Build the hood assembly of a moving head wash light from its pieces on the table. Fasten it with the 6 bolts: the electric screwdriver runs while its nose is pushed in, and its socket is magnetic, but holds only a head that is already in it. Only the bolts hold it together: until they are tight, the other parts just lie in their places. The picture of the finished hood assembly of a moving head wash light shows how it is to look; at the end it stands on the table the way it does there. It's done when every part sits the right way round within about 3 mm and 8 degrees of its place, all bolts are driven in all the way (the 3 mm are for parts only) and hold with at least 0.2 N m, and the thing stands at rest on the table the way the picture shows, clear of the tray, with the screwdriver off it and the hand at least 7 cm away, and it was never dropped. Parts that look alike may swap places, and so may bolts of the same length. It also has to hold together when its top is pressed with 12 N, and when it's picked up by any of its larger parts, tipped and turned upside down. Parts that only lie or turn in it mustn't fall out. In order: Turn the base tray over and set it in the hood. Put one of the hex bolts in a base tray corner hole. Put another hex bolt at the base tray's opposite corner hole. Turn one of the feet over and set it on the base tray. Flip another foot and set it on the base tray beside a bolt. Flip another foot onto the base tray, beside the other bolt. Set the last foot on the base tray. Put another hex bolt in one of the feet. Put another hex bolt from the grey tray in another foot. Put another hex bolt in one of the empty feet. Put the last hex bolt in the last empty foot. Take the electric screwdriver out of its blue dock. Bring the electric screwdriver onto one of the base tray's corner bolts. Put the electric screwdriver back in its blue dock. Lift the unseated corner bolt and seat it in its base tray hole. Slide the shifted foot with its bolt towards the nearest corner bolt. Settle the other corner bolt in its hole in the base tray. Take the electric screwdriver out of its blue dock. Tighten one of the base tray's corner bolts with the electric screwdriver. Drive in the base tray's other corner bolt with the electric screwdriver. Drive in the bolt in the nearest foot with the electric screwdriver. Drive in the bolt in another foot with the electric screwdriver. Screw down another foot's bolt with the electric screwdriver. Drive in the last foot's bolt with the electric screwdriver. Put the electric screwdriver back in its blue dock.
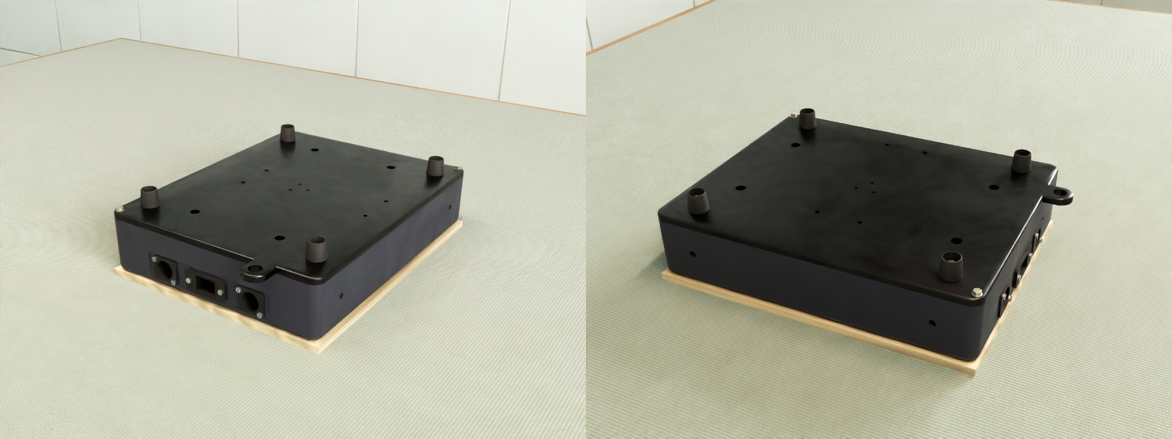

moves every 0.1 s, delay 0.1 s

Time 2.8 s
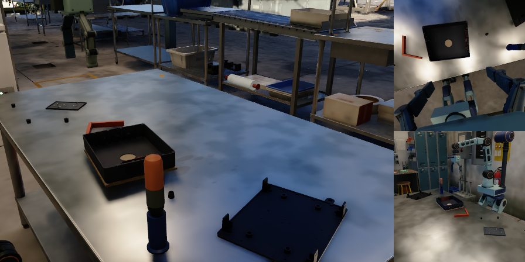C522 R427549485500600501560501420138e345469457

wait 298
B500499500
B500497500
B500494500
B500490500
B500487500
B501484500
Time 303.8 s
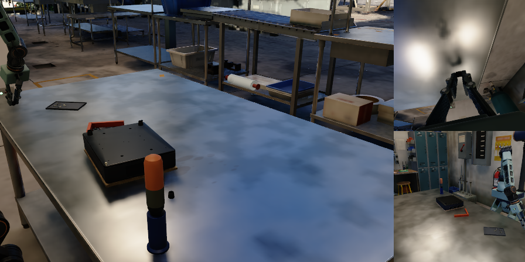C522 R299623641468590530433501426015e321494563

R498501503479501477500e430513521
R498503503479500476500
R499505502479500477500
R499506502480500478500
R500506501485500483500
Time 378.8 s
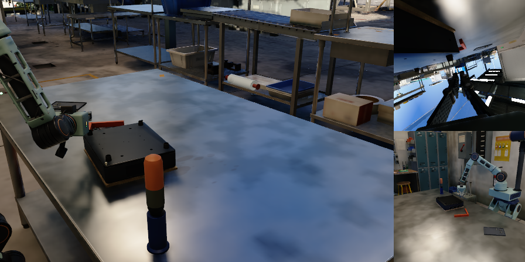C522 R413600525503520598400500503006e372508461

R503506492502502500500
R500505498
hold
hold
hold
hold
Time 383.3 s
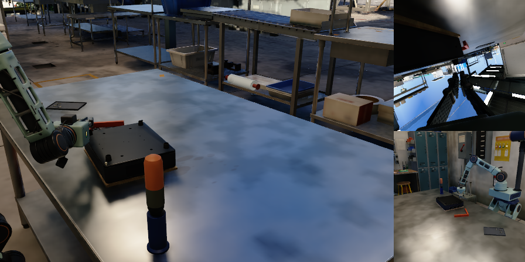C522 R414604522505516599400500505006e374515457

R500505499
R500505499
R500504500
R500503500
R500502500
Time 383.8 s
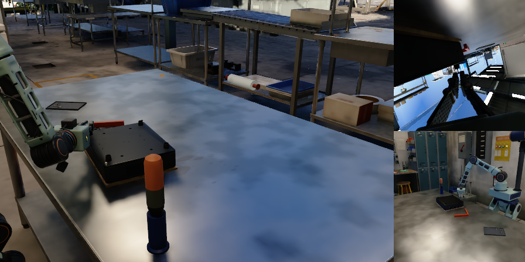C522 R414607522505516599400500505006e375517456

R500502500
hold
R500502501
hold
R500500500
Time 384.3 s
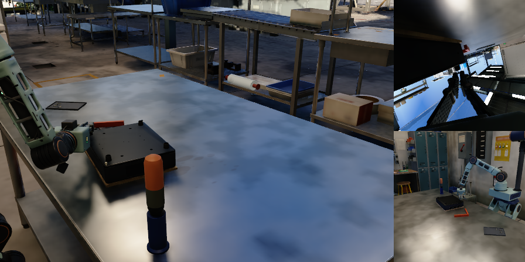C522 R414608522505516599400500505006e375518456

hold
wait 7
R500501500
R500502501
R501502500
R502502500
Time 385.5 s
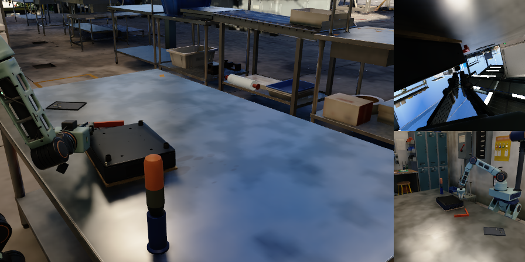C522 R414608522505516599400500505006e375518456

R502502501
R501502502
hold
R500502502
R499502501
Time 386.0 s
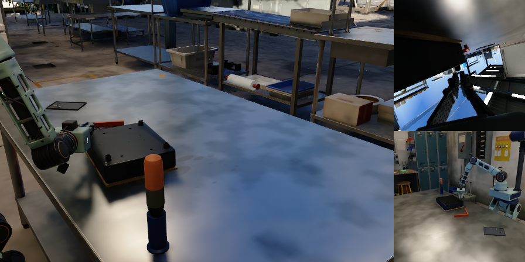C522 R414608522505516599400500505006e375518456

R498502501
R498502500
R499502499
R499502498
hold
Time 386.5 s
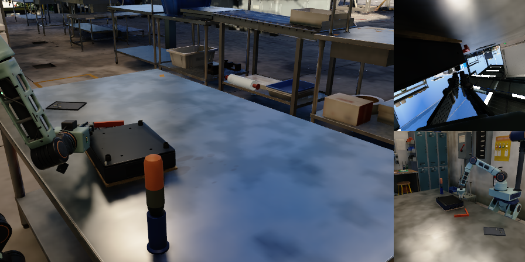C522 R414608522506515599400500506006e375518456

R500502497
R501502497
R502502498
R502502500
R502502501
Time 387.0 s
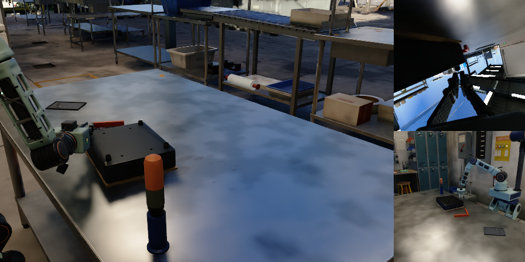C522 R414608521505515599400500505006e375518456

hold
R502501502
R501502503
R500502503
hold
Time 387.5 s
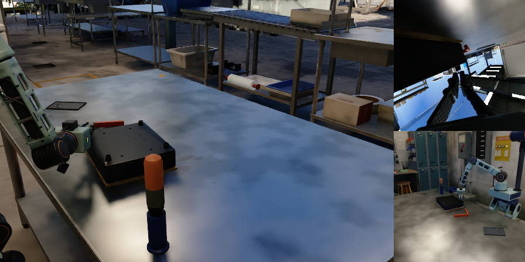C522 R415608522505516599400500505006e375518456

R499502500
R499502499
hold
hold
hold
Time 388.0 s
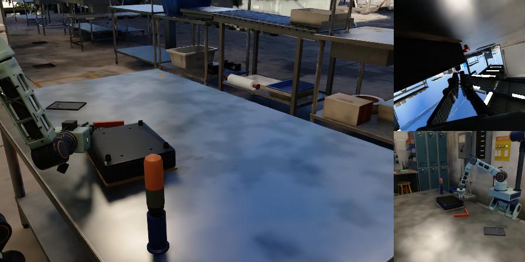C522 R414608522505515599400500505006e375518456

hold
hold
hold
R499501499
R499500499
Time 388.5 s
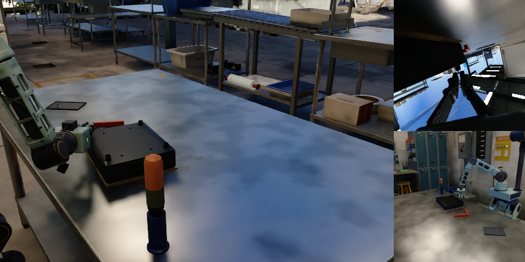C522 R414608522505515599400500505006e375518456

R500499499499500503500
R501498500500500507500
R501499500500500506500
hold
R500501500
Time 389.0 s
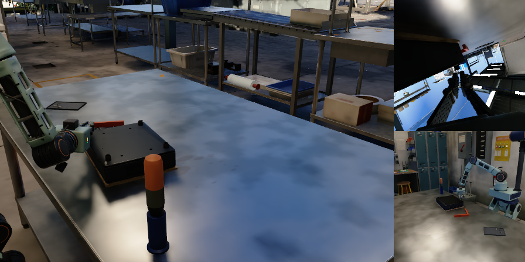C522 R414607522504516599400494505006e375517457

R500502501
R501502501
R502502501
hold
R501502501500500500500
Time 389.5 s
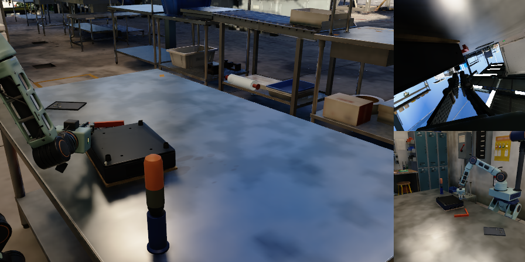C522 R415608522504516599400493505006e376518457

R500502502
hold
R498501502
R498502501
R498502500
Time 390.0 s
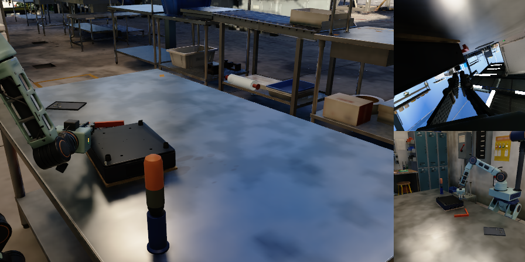C522 R415608522504516599400493505006e376518457

R498502499
R498502498
R499502498
R501502498
R502502498
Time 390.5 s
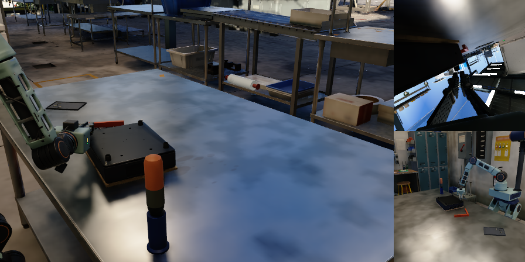C522 R414608522504516599400493505006e376518456

R502502498
R502501499
R502502500
R501502501
R501502502
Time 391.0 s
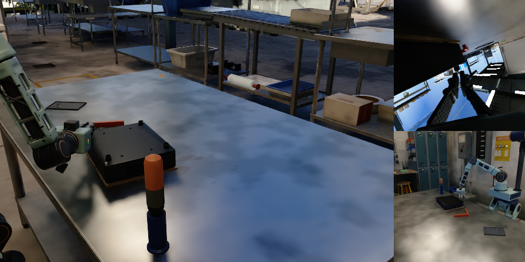C522 R415608522504516599400493505006e376518457

R501502503
R500502503
R499501502
R499500501
R499500499
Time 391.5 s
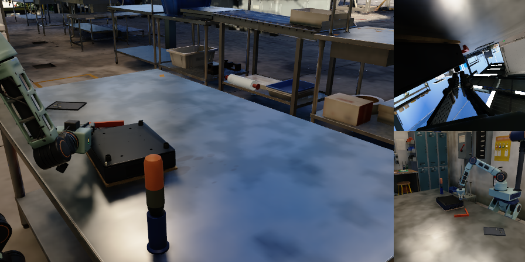C522 R415608522504516599400493505006e376518457

hold
R500500498
R500500499
hold
hold
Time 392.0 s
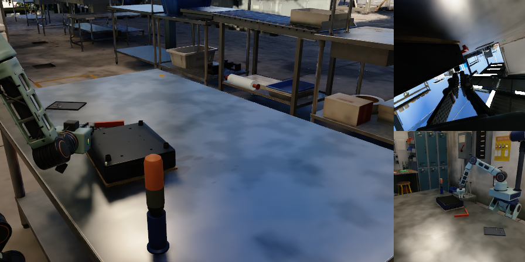C522 R414608522504516599400493505006e376518457

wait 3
R501500499
hold
R500500499500500500505
hold
R500500500500500500515
hold
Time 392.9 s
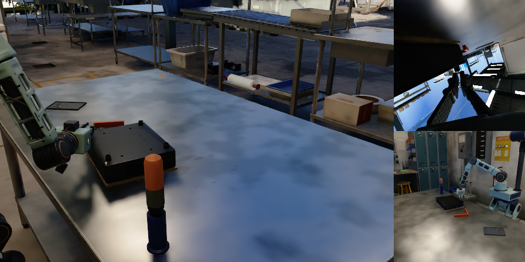C522 R415608522504516599400493505009e376518457

R500500500500500500492
hold
hold
hold
R500500500500500500504
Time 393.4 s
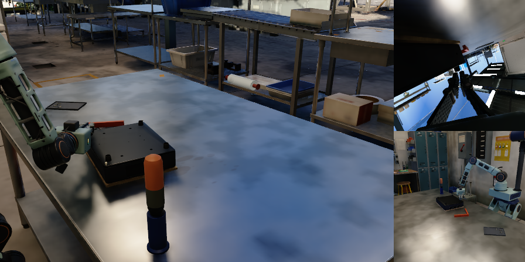C522 R415608522504516599400493505006e376518457

hold
R500500500500500500506
hold
hold
R500499500
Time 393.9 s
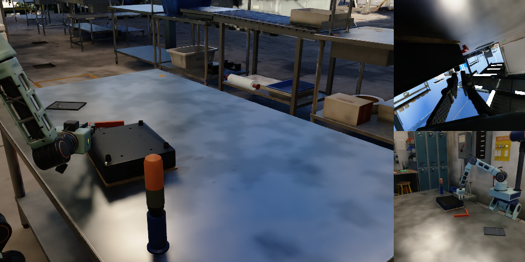C522 R415608522504516599400493505012e376518457

R500497500
R501495499
R501494497500500500516
R501492494
R501489492
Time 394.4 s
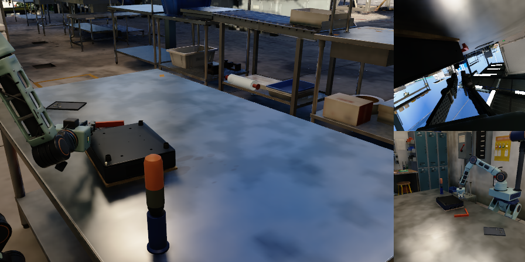C522 R415606521504516599400493505013e375517457

R502489490
R502491490
R502493491
R501495494
R500498497
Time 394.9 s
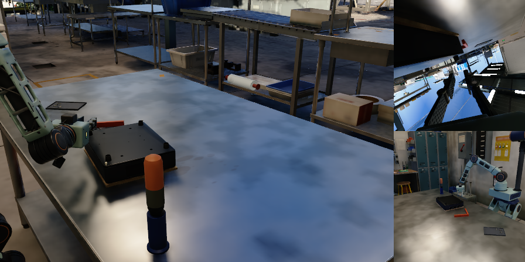C522 R416601516504517599400493505028e373514456

hold
hold
R500500500
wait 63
R499500502500499500500
R497501507498497500500
R494502513496494500500
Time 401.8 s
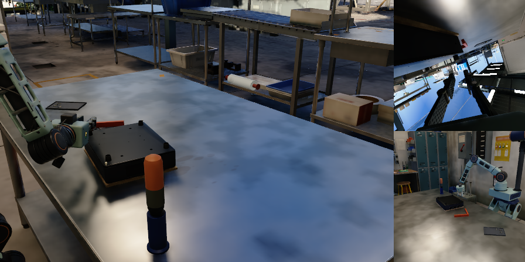C522 R416601515504516599400493505028e373513456

R488501522493491500500
R483501530491487499500
R480501538489484498500
R479502542488482498500
R478502544487481497500
